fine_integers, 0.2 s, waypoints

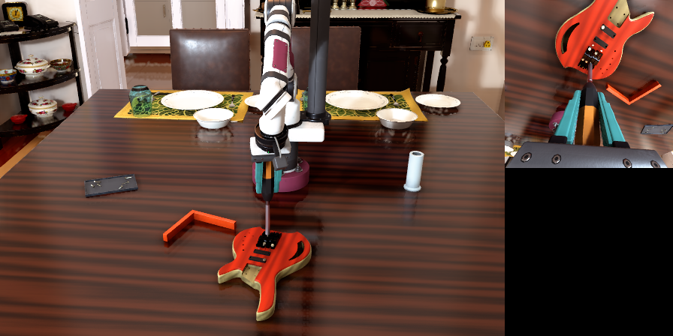R 367 -28 922, -33 -5 -94, 17 -99 0, 27. Camera 1430 4 1467, -90 -6 -42, -6 100 -1
36697,-2825,92164,30591,2654,-5301,2733

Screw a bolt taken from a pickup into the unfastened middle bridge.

36701,-2827,91872,30590,2658,-5301,1722
